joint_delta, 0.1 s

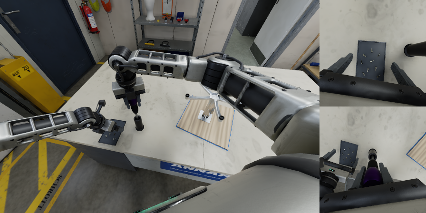R joints 74 13 -79 83 -107 95 67, 465 -17 199, 0 -1 -100, 0 -100 1, 37. L joints 71 35 -107 91 -125 45 36, 488 121 48, 33 -19 -93, -60 -80 -5, 110. Torso joints 473. Base. Head -18 50. Camera 113 -24 582, 61 -20 -77, -31 -95 0

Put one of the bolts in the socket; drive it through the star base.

R540500526510535544508490 L535431475418652555302460 B500500500
